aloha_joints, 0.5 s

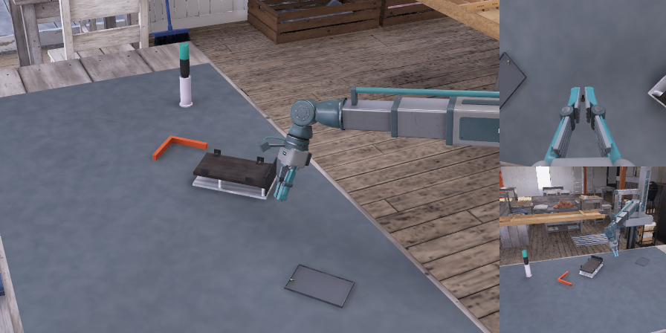R joints 47 81 108 108 24 -75 133, 592 -443 98, 37 18 -91, -4 -98 -22, 6. Torso joints 680. Base. Camera 1311 812 1097, -38 -76 -54, -90 43 2
[0.812, 1.415, 0.108, 0.108, 0.418, -1.315, 2.325, 0.06, 0.680, 0.000, 0.000, 0.000]

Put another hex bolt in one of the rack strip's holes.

[0.826, 1.477, 0.168, 0.168, 0.038, -1.570, 2.633, 0.06, 0.680, 0.000, 0.000, 0.000]
